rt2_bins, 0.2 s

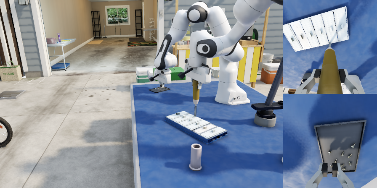R 460 -643 803, 0 -1 -100, 41 -91 1, 9. L 356 -82 966, 0 0 -100, 27 -96 0, 35. Camera 710 1047 1322, -5 -94 -33, -100 6 -3

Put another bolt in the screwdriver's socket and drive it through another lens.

0 128 128 128 128 128 128 225 128 128 128 128 128 128 176
